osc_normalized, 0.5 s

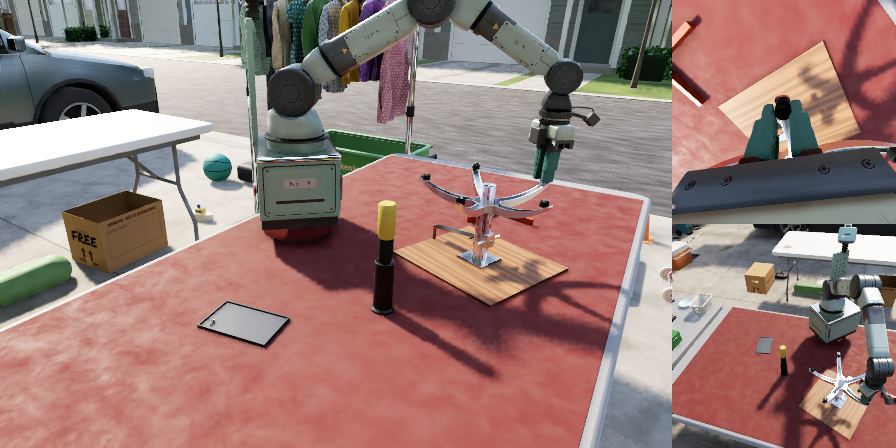R 553 -267 210, -1 0 -100, 6 -100 0, 18. Camera -134 -1239 548, 18 90 -40, 98 -19 1

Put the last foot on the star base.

[0.000, -0.003, -0.017, 0.000, 0.000, 0.000, 0.70]
